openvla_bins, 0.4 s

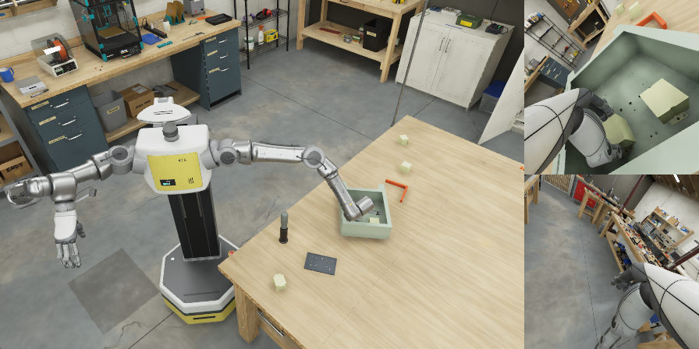R -619 253 1262, 1 73 68, 10 67 -73, 104, tips 9 -10 133, 25 112 135, 7 113 135, -11 113 131. L 484 244 1960, -10 79 60, -7 60 -80, 41, tips 14 -21 133, 26 -78 135, 7 -79 135, -11 -47 60. Base. Camera 1554, -1 -74 -68

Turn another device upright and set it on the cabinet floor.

128 128 128 128 128 128 255 128 128 128 128 128 128 128 128 128 128 128 128 128 128 128 128 128 128 105 129 161 138 130 111 133 128 110 134 128 128 128 128 128 128
